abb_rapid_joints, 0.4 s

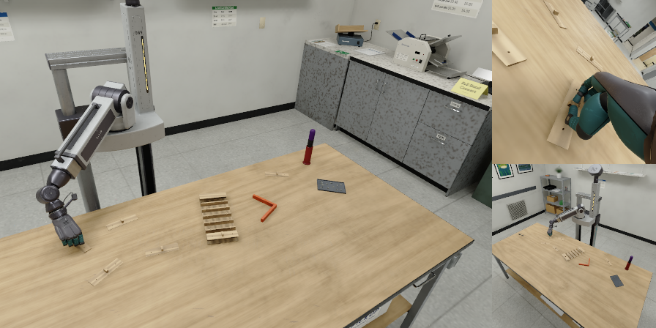R joints 47 66 35 39 -57 -85, 463 -299 763, -3 -1 -100, 95 32 -3, 0, tips 18 38 104, 20 56 103, 7 33 76, -8 29 69, -17 31 61. Torso joints 675. Base. Camera 1597 -279 1815, -69 47 -55, 53 85 6
MoveAbsJ [47.4,66.0,35.0,38.8,-56.7,-85.4], vmax, fine, tool0;
g_MoveTo 0.0;
Set_thumb [18.0,37.6,103.6];
Set_index [19.7,56.1,103.4];
Set_middle [6.7,33.3,75.7];
Set_ring [-8.0,29.3,68.5];
Set_little [-17.1,30.6,60.8];
Set_torso [675.0];
Set_base [0.0,0.0,0.0];

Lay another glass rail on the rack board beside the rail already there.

MoveAbsJ [47.2,67.1,30.2,38.4,-57.5,-84.5], vmax, fine, tool0;
Set_thumb [18.4,39.3,102.6];
Set_index [20.2,53.1,101.0];
Set_middle [6.6,33.3,75.7];
Set_ring [-8.0,29.3,67.3];
Set_little [-16.7,30.7,61.3];
Set_base [0.0,-0.1,0.0];
